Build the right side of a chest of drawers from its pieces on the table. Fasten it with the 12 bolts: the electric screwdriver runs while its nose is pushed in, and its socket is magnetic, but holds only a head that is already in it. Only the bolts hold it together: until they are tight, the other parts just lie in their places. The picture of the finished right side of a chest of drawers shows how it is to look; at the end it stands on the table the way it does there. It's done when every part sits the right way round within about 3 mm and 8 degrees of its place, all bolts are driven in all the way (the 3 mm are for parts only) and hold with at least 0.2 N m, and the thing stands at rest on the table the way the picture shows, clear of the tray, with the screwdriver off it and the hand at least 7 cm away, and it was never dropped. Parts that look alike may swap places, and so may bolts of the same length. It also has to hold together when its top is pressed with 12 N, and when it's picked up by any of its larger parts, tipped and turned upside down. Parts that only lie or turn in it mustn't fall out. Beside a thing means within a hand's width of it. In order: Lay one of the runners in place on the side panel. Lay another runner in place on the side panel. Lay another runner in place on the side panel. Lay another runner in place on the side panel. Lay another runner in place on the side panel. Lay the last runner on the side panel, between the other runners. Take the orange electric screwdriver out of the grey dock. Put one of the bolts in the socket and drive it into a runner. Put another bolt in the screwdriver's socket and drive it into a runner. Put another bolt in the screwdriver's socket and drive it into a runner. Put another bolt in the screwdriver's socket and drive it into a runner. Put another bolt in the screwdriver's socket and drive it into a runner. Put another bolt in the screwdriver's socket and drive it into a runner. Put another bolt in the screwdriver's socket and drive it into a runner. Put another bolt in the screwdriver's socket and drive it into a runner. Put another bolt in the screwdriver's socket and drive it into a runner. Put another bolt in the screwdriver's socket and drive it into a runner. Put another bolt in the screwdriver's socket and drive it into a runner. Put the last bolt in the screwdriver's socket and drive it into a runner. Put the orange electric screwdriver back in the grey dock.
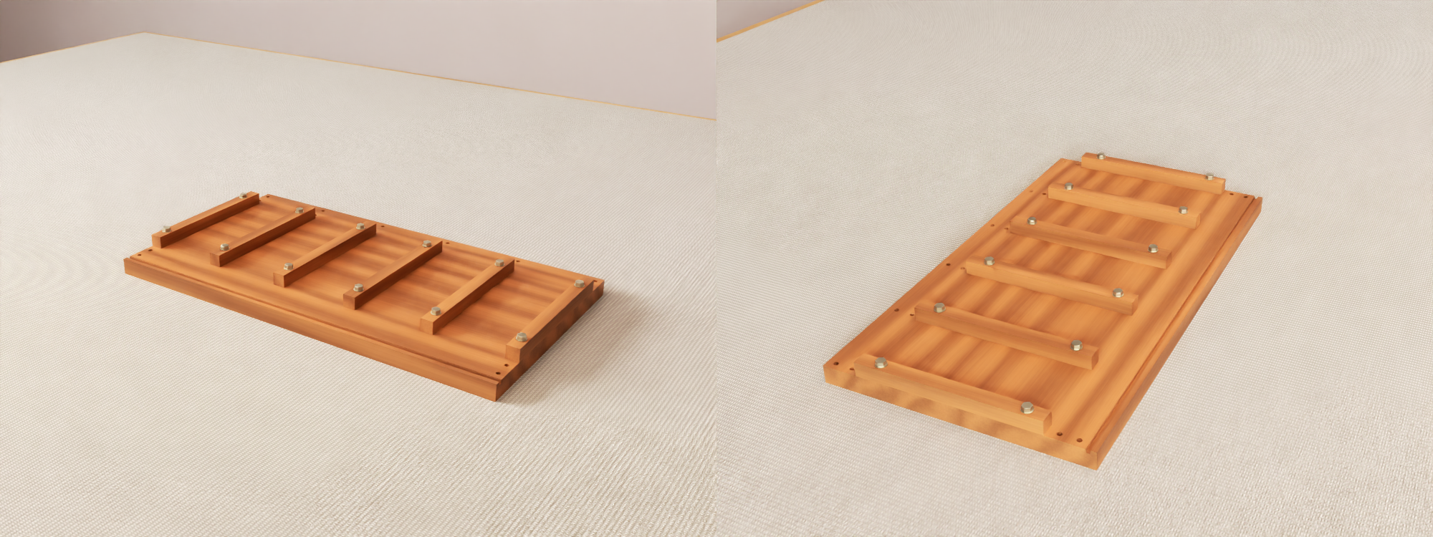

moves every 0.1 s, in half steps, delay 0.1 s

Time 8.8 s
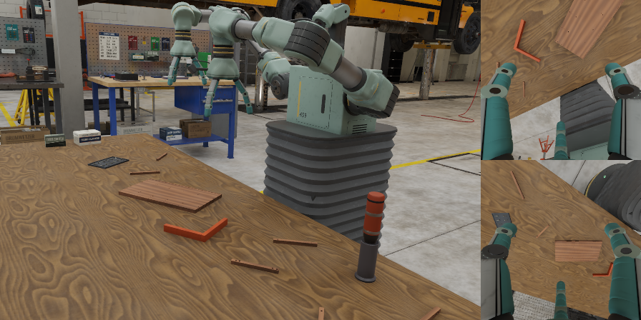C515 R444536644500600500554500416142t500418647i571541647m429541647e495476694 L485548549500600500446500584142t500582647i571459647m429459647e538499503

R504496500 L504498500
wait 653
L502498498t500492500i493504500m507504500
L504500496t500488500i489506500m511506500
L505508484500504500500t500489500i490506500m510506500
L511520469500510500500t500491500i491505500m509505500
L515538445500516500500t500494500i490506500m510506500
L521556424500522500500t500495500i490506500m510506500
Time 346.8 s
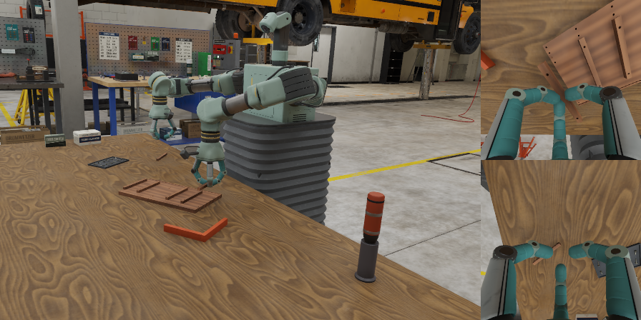C515 R416601678500600500401500485028t500478632i519511632m481511632e423553747 L477611557499600500410499544006t500515632i507494630m494494631e538526532

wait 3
L502500500
L502508502
L502518504m506507494
L499534506500502500500
L499548506
L499550506
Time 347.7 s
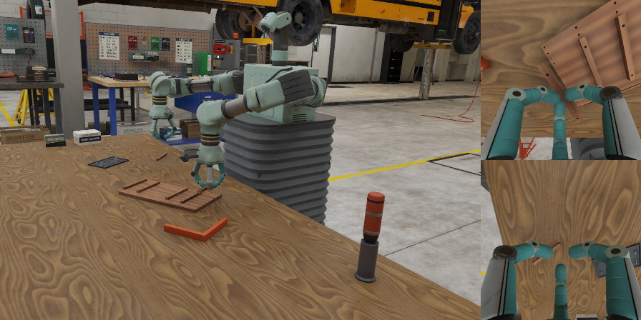C515 R416601678500600500401500485028t500478632i519511632m481511632e423553747 L477615557499600500411499545006t500515632i507494630m494494631e537527532

L501546506
L500532504
hold
L500508502
hold
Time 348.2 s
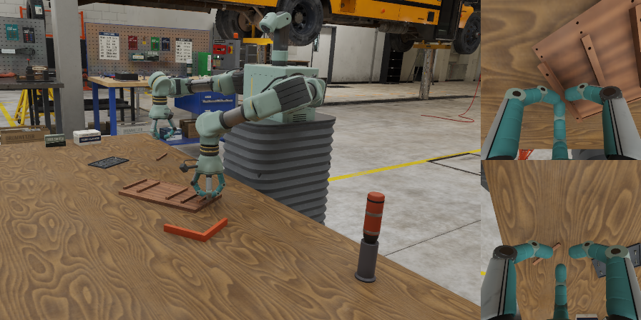C515 R416601678500600500401500485028t500478632i519511632m481511632e423553747 L476622558500600500411500545006t500515632i507494630m494494631e535533532

hold
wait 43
L502498500498502498500
L504502500493502489500
L504504500487502483500
L504506500
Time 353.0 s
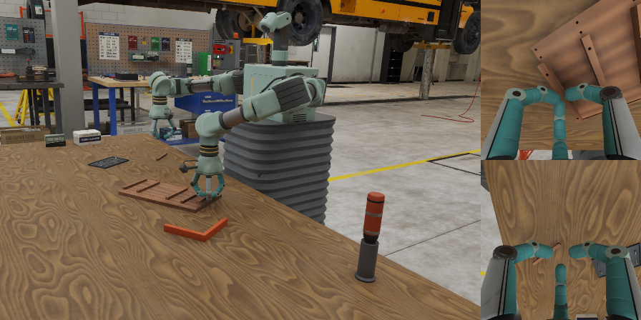C515 R416601678500600500401500485028t500478632i519511632m481511632e423553747 L476623558501600499411501545006t500515632i507494630m494494631e534533533

L502504500
L502504500
L502504500
L504504500
L502504500
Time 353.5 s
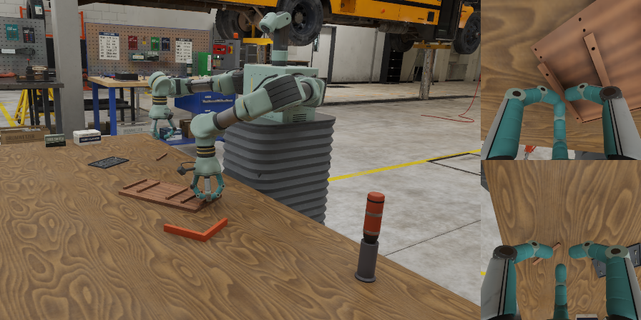C515 R416601678500600500401500485028t500478632i519511632m481511632e423553747 L477624558507600494411509546005t500515632i507494630m494494631e529532535

L502504500
hold
L502502500
L502502500
L502502500
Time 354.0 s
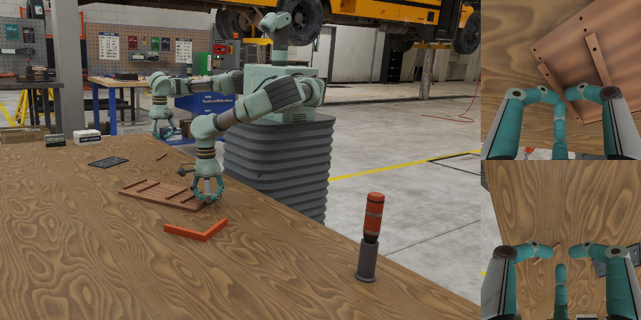C515 R416601678500600500401500485028t500478632i519511632m481511632e423553747 L477625558507600494411509546005t500515632i507494630m494494631e529533535

L502502500
hold
hold
L502498500
hold
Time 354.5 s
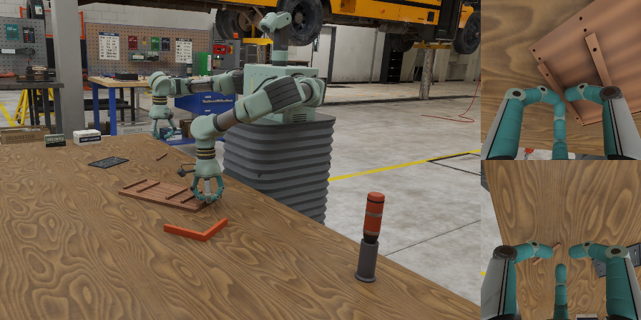C515 R416601678500600500401500485028t500478632i519511632m481511632e423553747 L476626558507600494411509546005t500514631i507494630m494494631e529533535

hold
hold
hold
hold
hold
hold
Lt500493496
hold
hold
hold
hold
hold
Li494505495
hold
hold
Lm506506494
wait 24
L504498500t500496498i497503498m503503497
Lt500500499i499500500m501500500
Lt500502500i501499500m499499500
Lt500503500i503499500m498499500
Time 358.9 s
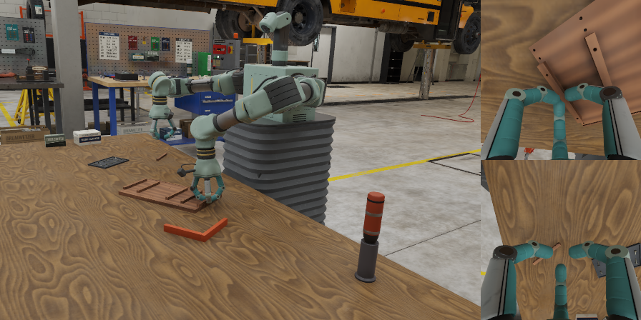C515 R416601678500600500401500485028t500478632i519511632m481511632e423553747 L477626558507600494411509546006t500515632i507493630m494494631e529533535

Lt500504500i504498500m496499500
Lt500505500i506497500m492497500
Lt500506501i507498502m492497501
Lm493498502
Lt500504502i504499502
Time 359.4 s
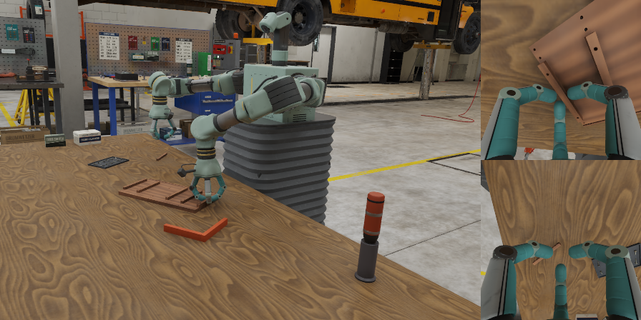C515 R416601678500600500401500485028t500478632i519511632m481511632e423553747 L477626558507600494411509546019t500520631i513491630m487491631e529533535

hold
Lt500503502m499500500
L502498502t500503502
Li501500500
Lt500502502
Lt500502502
Lt500501502
L502498500t500501502
L502496500t500501502
L502488500t500501502
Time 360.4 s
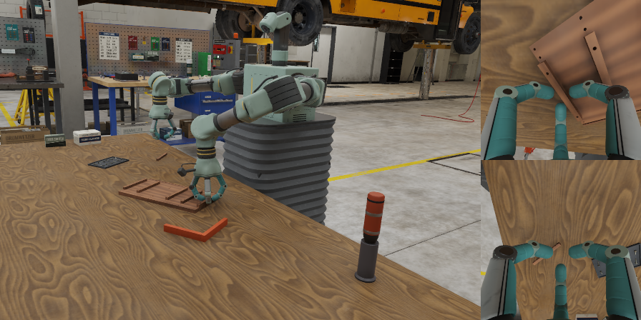C515 R416601678500600500401500485028t500478632i519511632m481511632e423553747 L477625558507600495411509546026t500523633i517490632m483490632e529533535

L502478500
L502472500
L502472500t500497499
L502480500
Lt500497498
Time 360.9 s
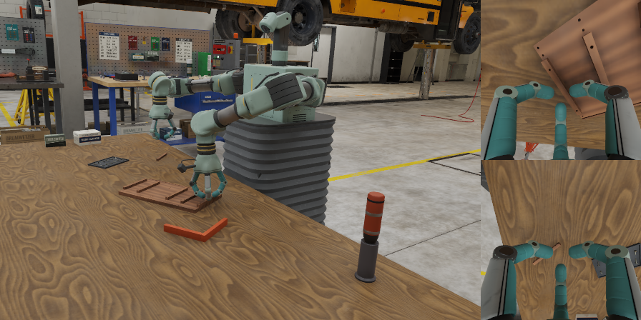C515 R416601678500600500401500485028t500478632i519511632m481511632e423553747 L477621558507600494411509546025t500522634i517490632m483490632e529531534

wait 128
Lt500502500i502499500m498499500
R502498500500502500500 L502496500
R502498502500504500500 L502494500
R497500508500520500500 L504480500
R493502515500538500500 L508464501
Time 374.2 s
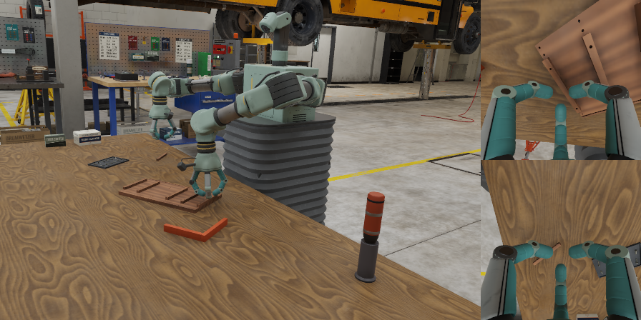C515 R416601678500600500401500487028t500478632i519511632m481511632e423553747 L477621558507600494411509546028t500522633i519489632m481489632e530530534

R487506529500566500500 L522442502
R483508539500590500500 L542428502
R478510548500610500500 L566422502
R476512550500620500500 L584424501
R473512552502624500500e523522532 L588436500
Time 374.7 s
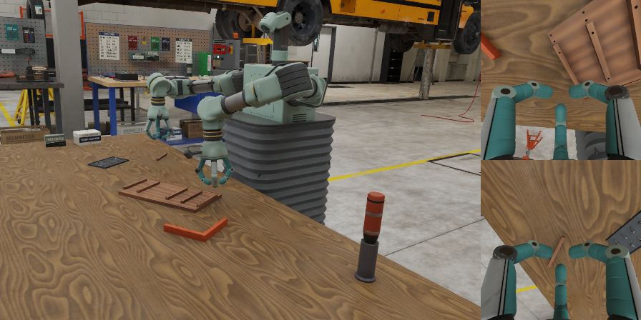C515 R413603684500600500407500536028t500478632i519511632m481511632e426554751 L483609558507600494411509546028t500522633i519489632m481489633e536524533

R473512552502626500500 L580450499
R473514554502628500500 L558466499
R471514554500628500500 L538480501
R471514554500628500500
R469512556500626500500
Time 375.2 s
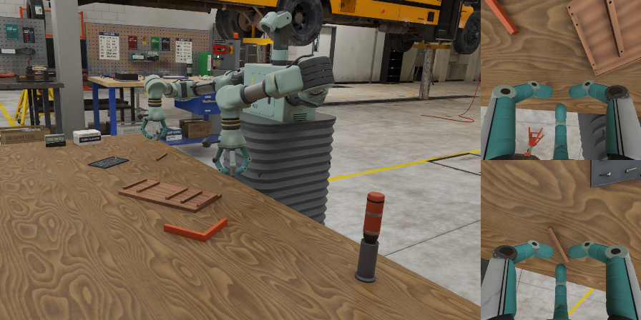C515 R408606693501600500466500594028t500478632i519511632m481511632e431558758 L496601558507600494411509546028t500522633i519489632m481489633e550518531

R471512554502626500500e522518524 L504496500
R471512554502628500500
R473512554502628500500
R473512554502628500500
R473512552500628502500
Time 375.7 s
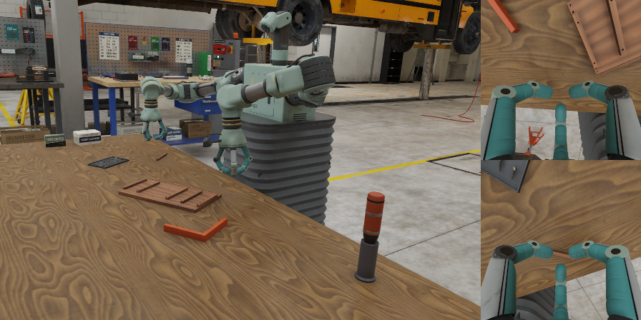C515 R401609704501600500549500587028t500478632i519511632m481511632e435560764 L496601558507600494411509546028t500522633i519489632m481489633e550518530

R473514552500628502500
R473514552500626502500
R473514552502624500500
R476512546502610500500
R481510538502592500500
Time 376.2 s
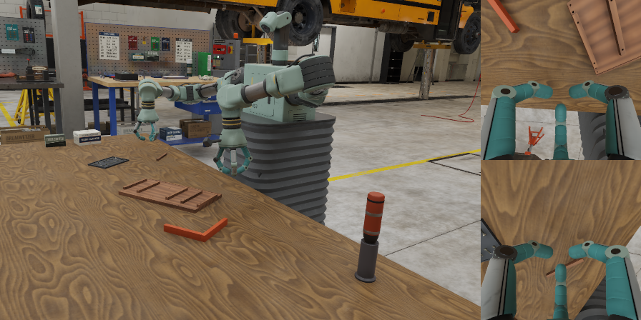C515 R395612714500600500598500520028t500478632i519511632m481511632e439563768 L496601558507600494411509546028t500522633i519489632m481489633e550518530

R488506527500566500500
R492502517500540500500
R497500510500520500500
hold
hold
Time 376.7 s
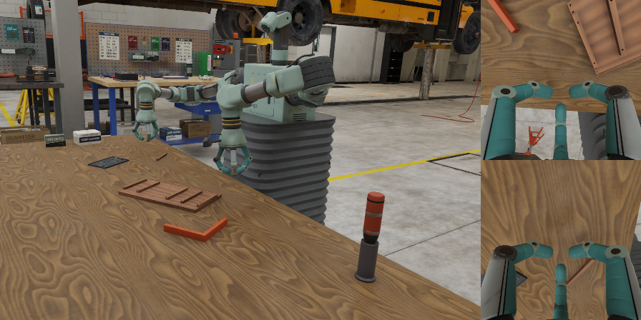C515 R392613718500600500599500483028t500478632i519511632m481511632e441564769 L496601558507600494411509546028t500522633i519489632m481489633e550518530

hold
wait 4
B500504500
B500515500
B500531500
B500545500
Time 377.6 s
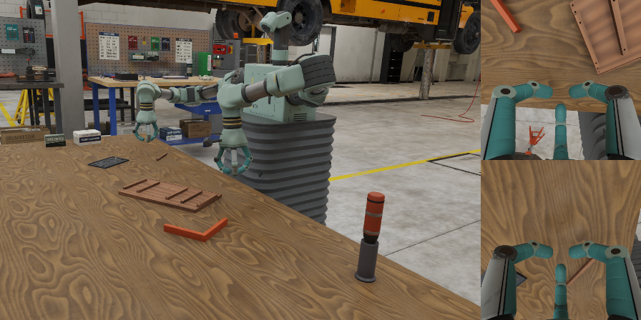C515 R394614717501600499598499483028t500478632i519511632m481511632e442564767 L497600556508600494412510546028t500522633i519489632m481489633e552518529

B500551500
B500548499
B500536499
B500518500
R495506514
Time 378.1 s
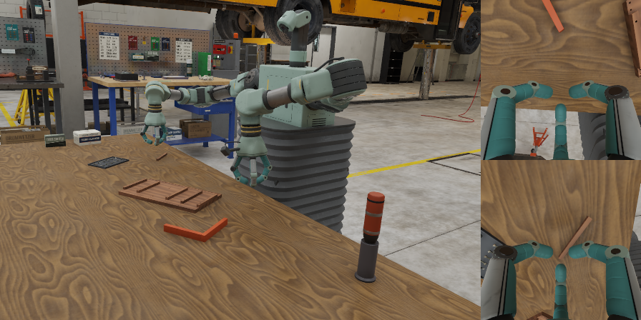C515 R407612696500600501598500483028t500478632i519511632m481511632e454564749 L511602535507600495411508546028t500522633i519489632m481489633e563518510

hold
hold
hold
hold
hold
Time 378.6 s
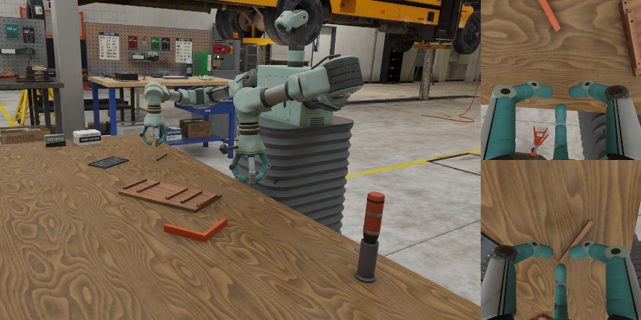C515 R406613698500600500598500483028t500478632i519511632m481511632e455564748 L509601537507600494412509546028t500522633i519489632m481489633e564518510

hold
hold
hold
hold
hold
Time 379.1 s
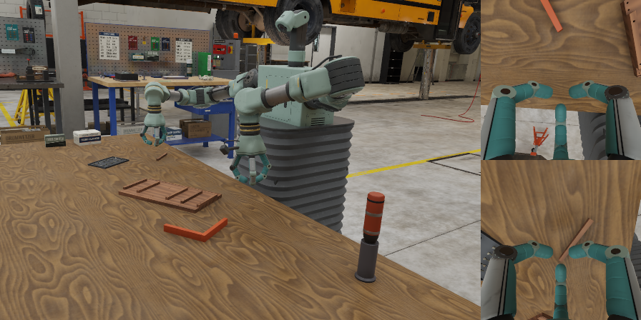C515 R406613698500600500598500483028t500478632i519511632m481511632e455564748 L510601537507600494411509546028t500522633i519489632m481489633e564518509

hold
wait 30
R504498498
R504502496
R513512489e498502498
R520528480
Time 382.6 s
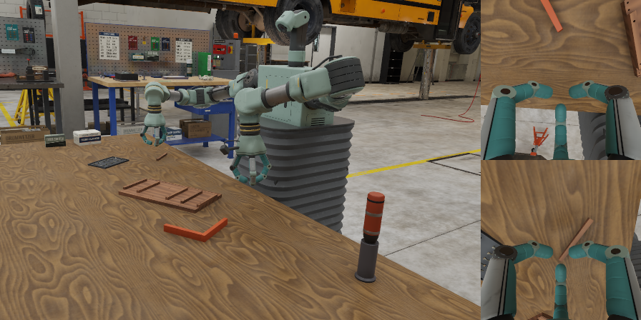C515 R406613697500600500598500483028t500478632i519511632m481511632e455564748 L510601537507600494412509546028t500522633i519489632m481489633e564518509

R531542469500502500500
R536554459e499526488
R536556461
R527550468500502502500
R518540479
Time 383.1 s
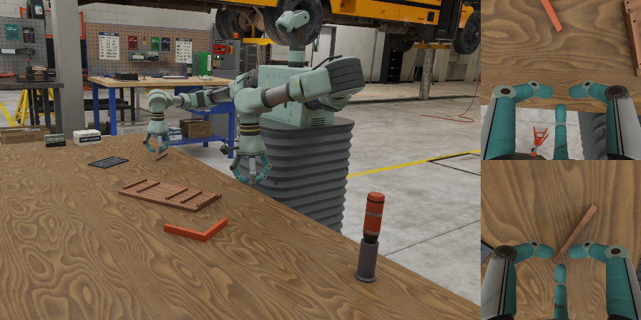C515 R411622692501600500598500482028t500478632i519511632m481511632e455567747 L510601537507600494412509546028t500522633i519489632m481489633e564518509

R511532491
R506522497
hold
hold
hold
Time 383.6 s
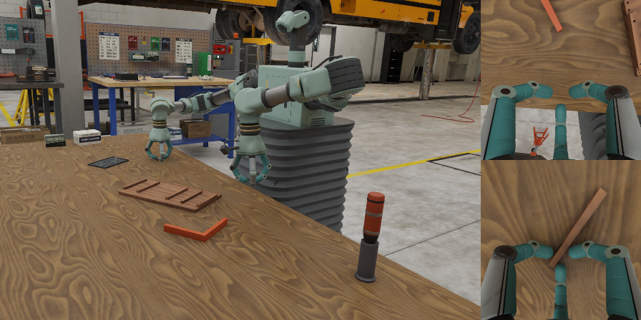C515 R413628689500600500598500481028t500478632i519511632m481511632e456571746 L510601537507600494412509546028t500522633i519489632m481489633e564518509

Rt500505500i496498500m504498500
hold
Rt500505500i496498500m504498500
Rt500504500i496498500m504498500
Ri496498500m504498500
Rt500504500i496498500m504497500
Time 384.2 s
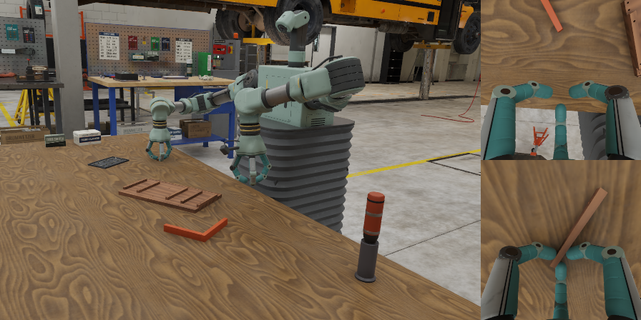C515 R413628689500600500598500481019t500483632i515509632m485509632e456571746 L510601537507600494411509546028t500522633i519489632m481489633e564518509

Rt500499500i496497500m504497500
Ri501500500m504497500
R502500500m504497500
Rt500501499i499499499m501499499
Rt500505498i494496497m503497497
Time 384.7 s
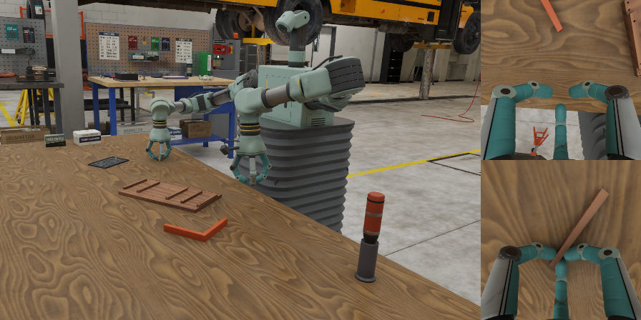C515 R413628689500600500598500481012t500483633i512507633m490506633e456571746 L510601537507600494411509546028t500522633i519489632m481489633e564518509

Rt500508496i490494494m507495494
Rt500509495i490494493m509494493
Ri493494495
Rt500509495m506493495
Ri493494494m505493495
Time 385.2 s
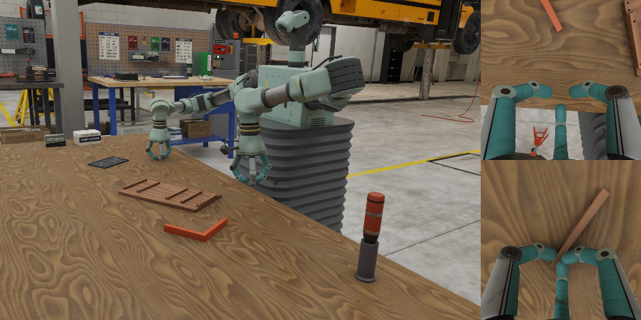C515 R413629689500600500598500481006t500485632i507506630m494506631e456571746 L510601537507600494412509546028t500522633i519489632m481489633e564518509

hold
hold
Rm504492495
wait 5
Rm503491495
hold
hold
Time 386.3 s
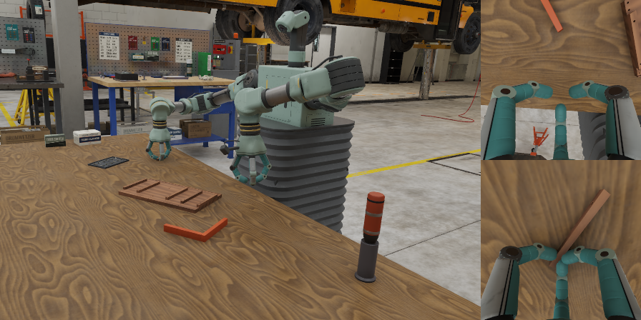C515 R413628689500600500598500481006t500485632i506506630m494506631e456571746 L510601537507600494411509546028t500522633i519489632m481489633e564518509

Ri494494495
hold
Rm503491496
hold
hold
Ri494493494
hold
hold
Rm502491496
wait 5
Rm501491497
hold
Ri494493493
hold
hold
hold
Ri494492493
hold
hold
R502496500
R502492500
R502476500
R502456498500498500500
